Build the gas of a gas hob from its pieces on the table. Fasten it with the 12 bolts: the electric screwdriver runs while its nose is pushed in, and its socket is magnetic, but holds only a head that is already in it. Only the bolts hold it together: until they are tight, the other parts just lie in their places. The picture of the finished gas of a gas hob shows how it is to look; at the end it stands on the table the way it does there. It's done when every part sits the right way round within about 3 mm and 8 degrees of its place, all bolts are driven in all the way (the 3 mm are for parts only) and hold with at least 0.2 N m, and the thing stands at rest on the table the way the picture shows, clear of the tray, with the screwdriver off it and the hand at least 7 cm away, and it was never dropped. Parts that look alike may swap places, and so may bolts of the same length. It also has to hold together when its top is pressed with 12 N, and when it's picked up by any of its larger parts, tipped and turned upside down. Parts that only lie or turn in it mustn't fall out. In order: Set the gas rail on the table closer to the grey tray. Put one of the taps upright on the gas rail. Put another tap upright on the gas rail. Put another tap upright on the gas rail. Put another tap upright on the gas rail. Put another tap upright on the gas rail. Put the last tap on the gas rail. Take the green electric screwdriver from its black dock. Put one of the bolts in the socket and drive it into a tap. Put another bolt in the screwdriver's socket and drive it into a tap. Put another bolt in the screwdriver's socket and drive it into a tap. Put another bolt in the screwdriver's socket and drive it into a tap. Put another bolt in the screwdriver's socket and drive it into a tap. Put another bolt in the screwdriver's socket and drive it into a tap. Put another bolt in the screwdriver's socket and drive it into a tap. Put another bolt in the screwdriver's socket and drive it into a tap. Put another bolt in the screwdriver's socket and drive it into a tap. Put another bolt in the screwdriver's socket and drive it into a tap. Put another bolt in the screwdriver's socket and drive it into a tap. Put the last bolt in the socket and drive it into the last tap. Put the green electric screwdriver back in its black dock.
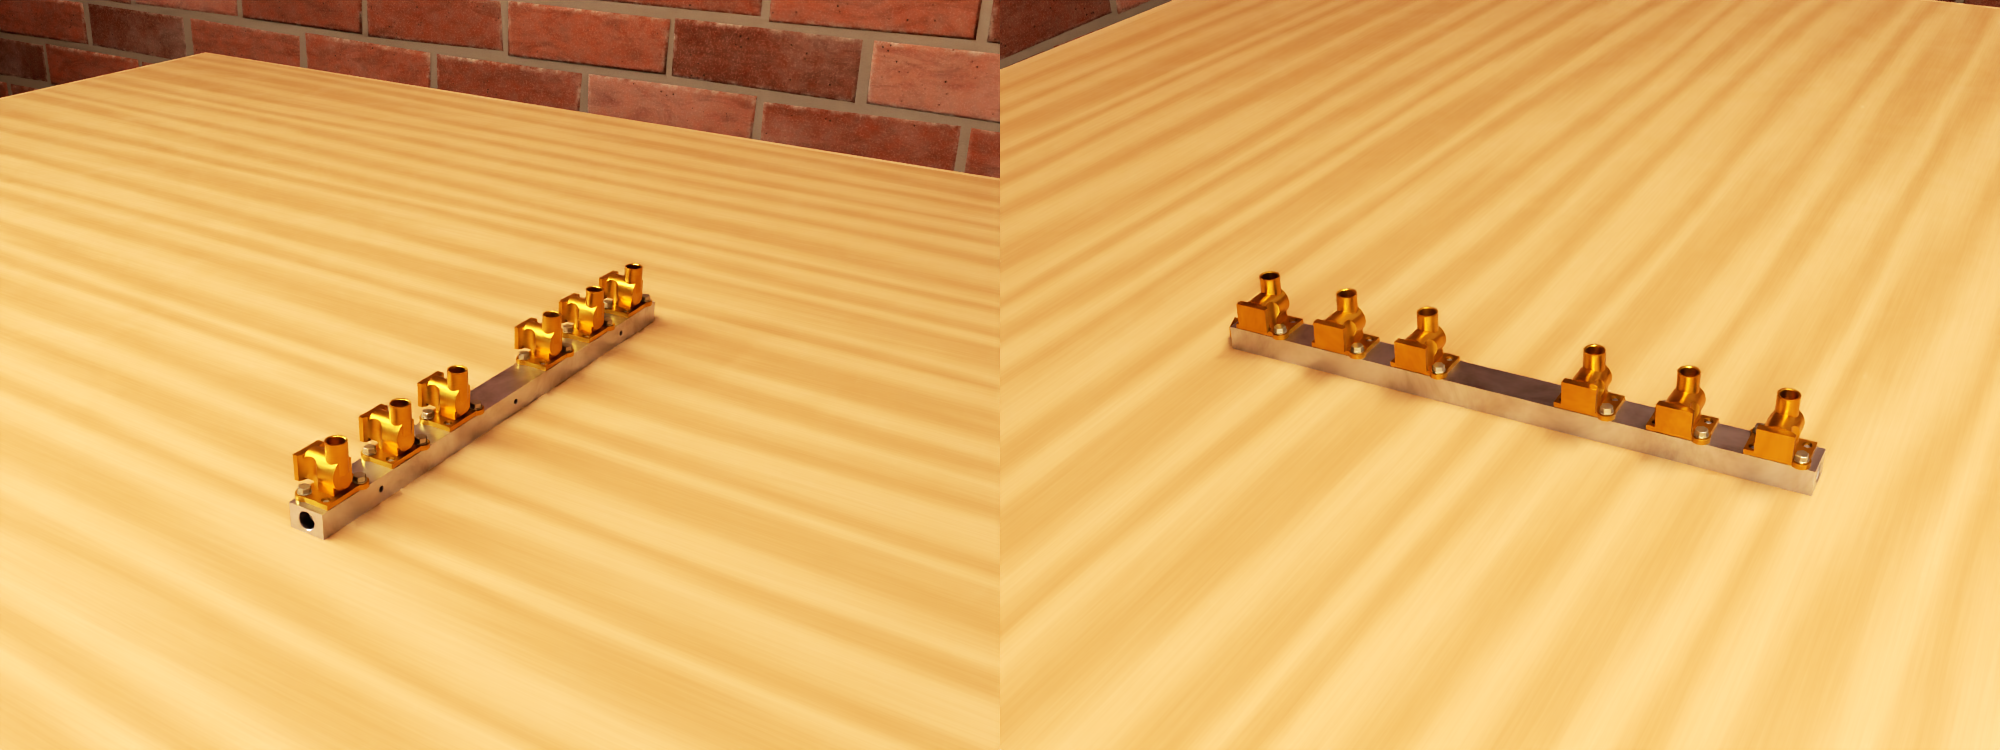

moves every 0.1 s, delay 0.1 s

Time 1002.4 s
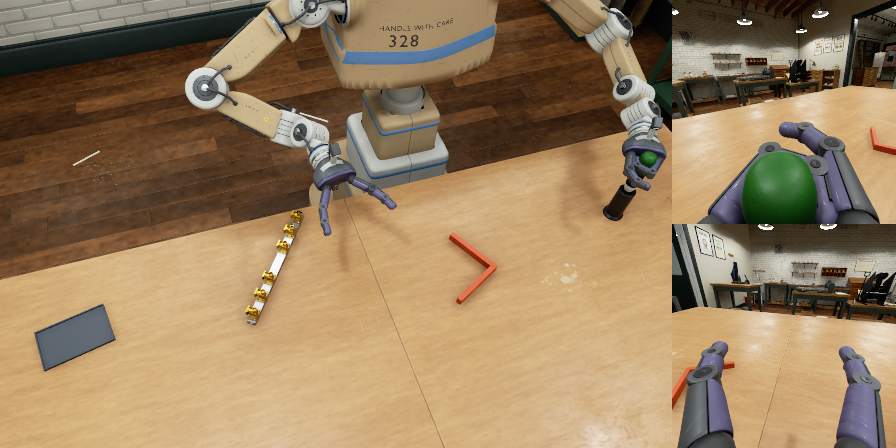C554 R509734426544508411410500456126t500425646i500574647e426716503 L667737447475498403403500525000t500502639i500517561e677727571

Li496471460
L500497501i496471460
Li496471460
Li496471460
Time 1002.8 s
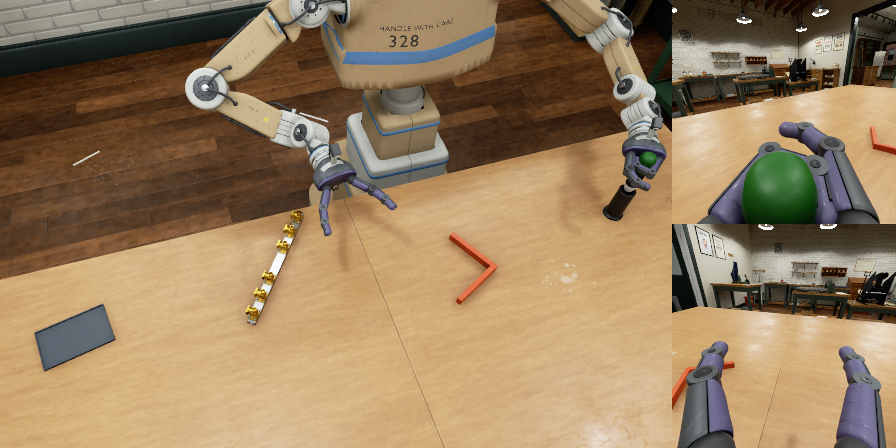C554 R509734426544508411410500455126t500425646i500574647e426716503 L667738447474498403403500526000t500502639i500517561e677727571

Li496471460
Li496471460
L499499501i496471460
L499501501i496471460
L499502501i496471460
L499503501i496471460
Li496471460
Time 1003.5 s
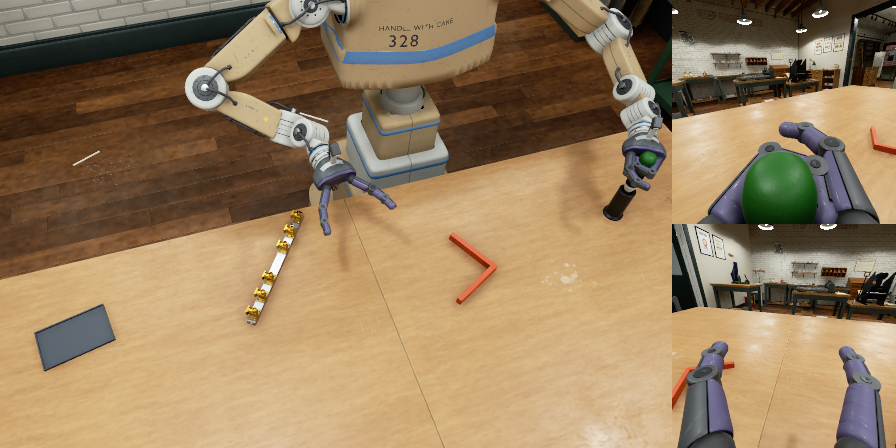C554 R509734426544508411410500456126t500425646i500574647e426716503 L667738447474498403403500526000t500502639i500517561e677727571

L500502501i496471460
L500500502i496471460
Li496471460
L499499501i496471460
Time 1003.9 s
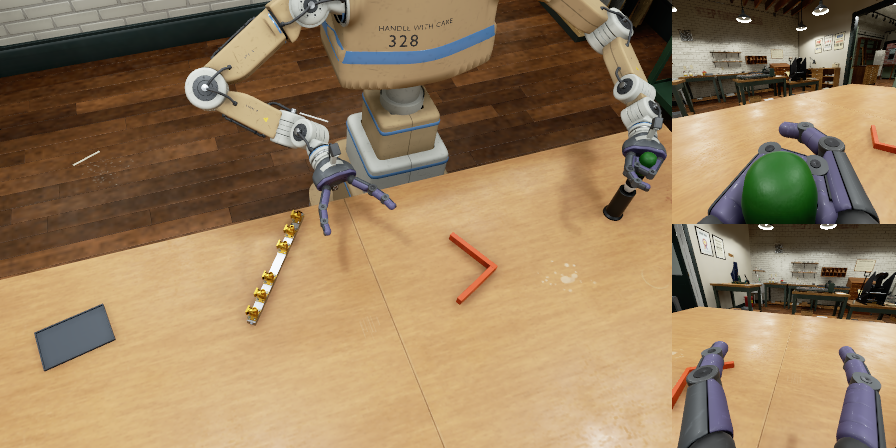C554 R509734426544508411410500456126t500425646i500574647e426716503 L667738447475499403403500525000t500502639i500517561e677726571

L498498501i496471460
L498499501i496471460
L499498502i496471460
L499497503i496471460
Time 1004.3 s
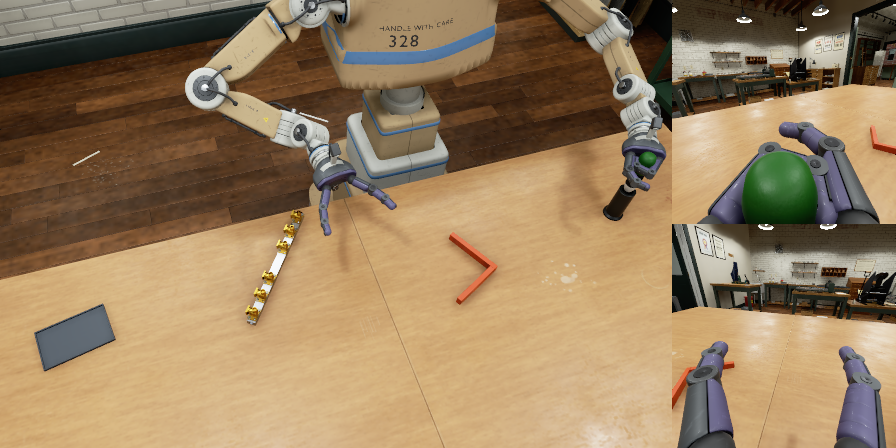C554 R509734426544508411410500456126t500425646i500574647e426716503 L667738447474499403403500526000t500502639i500517561e677727571

L499498502i496471460
L500499501i496471460
L500500501i496471460
L500501501i496471460
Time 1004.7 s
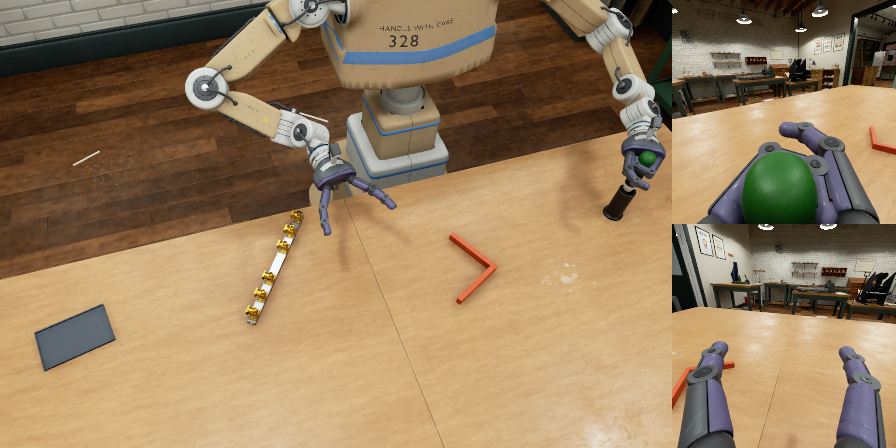C554 R509734426544508411410500456126t500425646i500574647e426716503 L667738448474498403403500526000t500502639i500517561e677727572

Li496471460
Li496471460
L501500501i496471460
L502499501i496471460
Li496471460
L501498501i496471460
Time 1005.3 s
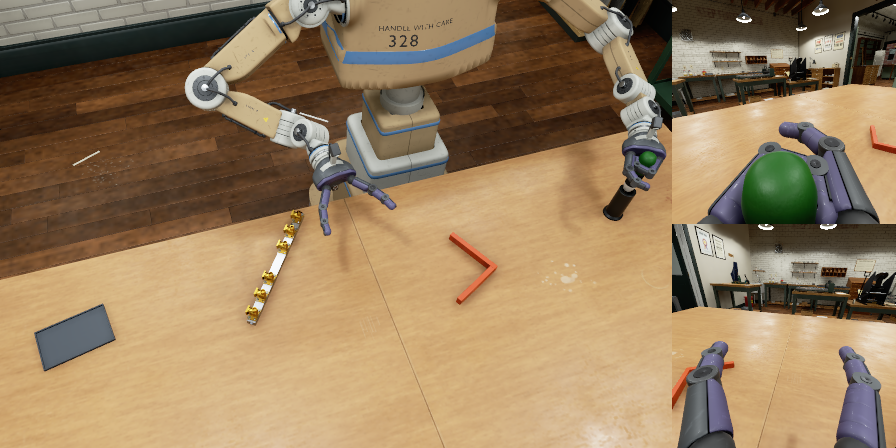C554 R509734426544508411410500456126t500425646i500574647e426716503 L667738447475499403403500526000t500502639i500517561e677726571

L501498501i496471460
L501497500i496471460
L499497499i496471460
L498498499i496471460
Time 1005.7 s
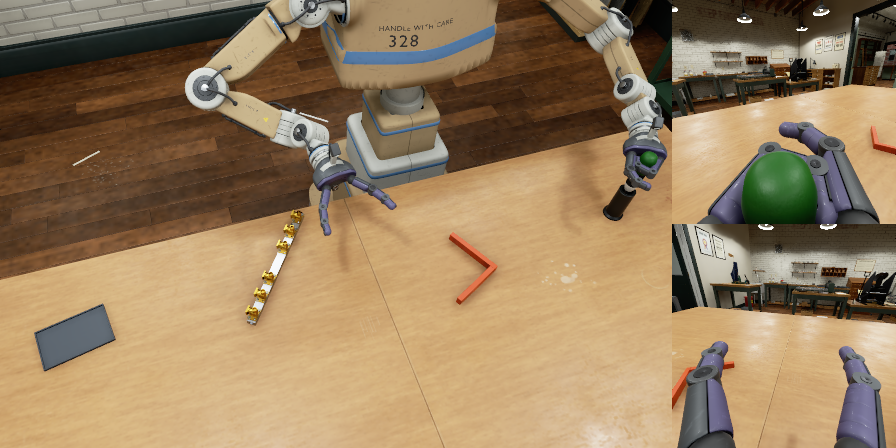C554 R509734426544508411410500456126t500425646i500574647e426716503 L668738447475499403403499525000t500502639i500517561e677727571

L498499501i496471460
L499501501i496471460
Li496471460
L499502501i496471460
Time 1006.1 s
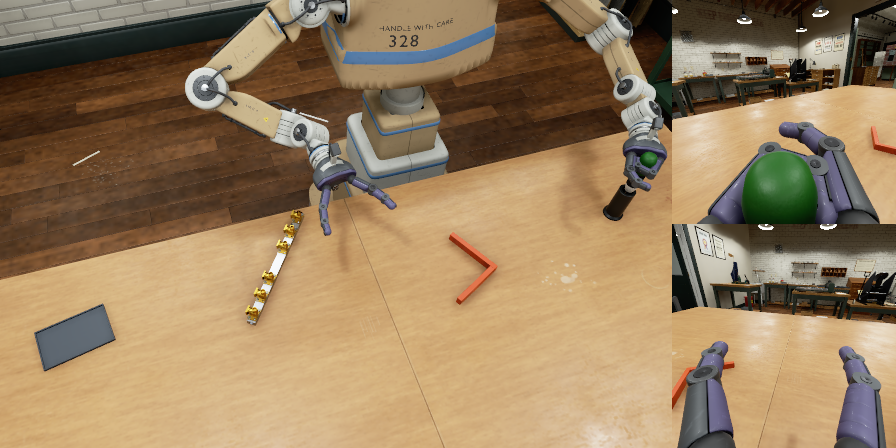C554 R509734426544508411410500456126t500425646i500574647e426716503 L668738447475498403403500525000t500502639i500517561e677727571

Li496471460
L500503502i496471460
L500502501i496471460
L499501502i496471460
L498500501i496471460
L499500501i496471460
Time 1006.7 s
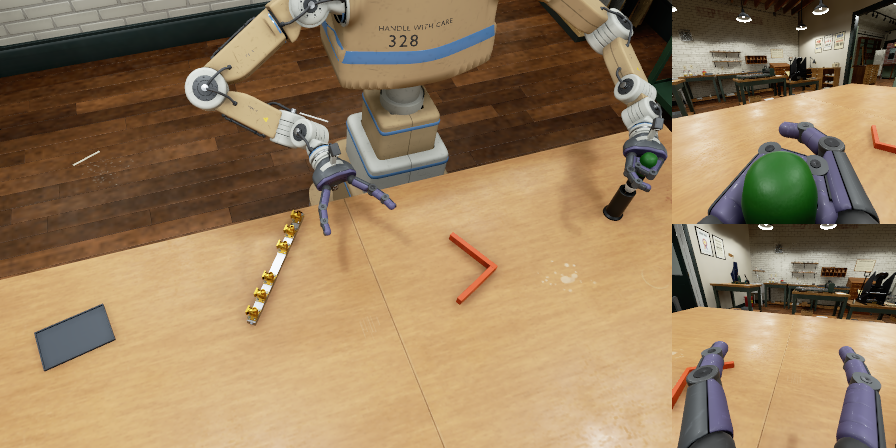C554 R509734426544508411410500456126t500425646i500574647e426716503 L668738447475499403403500525000t500502639i500517561e677727571

Li496471460
Li496471460
L500501501i496471460
L499502501500500500500i496471460
L499502501502500499500i496471460
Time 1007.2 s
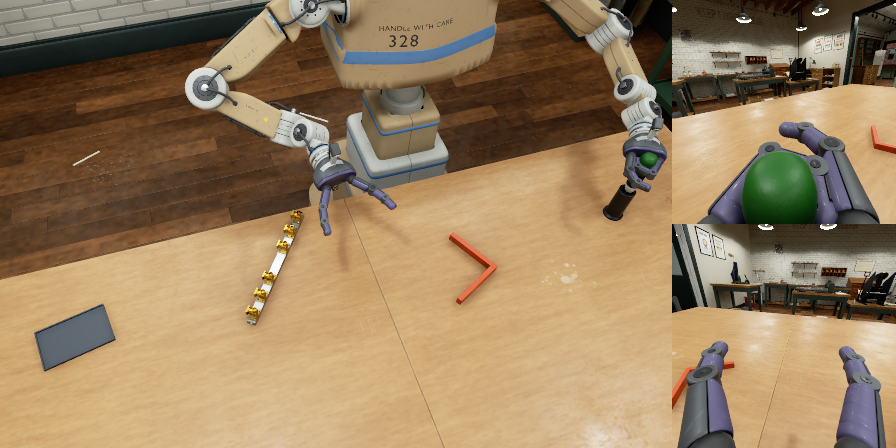C554 R509734426544508411410500456126t500425646i500574647e426716503 L668738447474499403403500526000t500502639i500517561e677727571

L499502501504500499500i496471460
L500500502506500499500i496471460
L500499502506500498500i496471460
L500498502505500498500i496471460
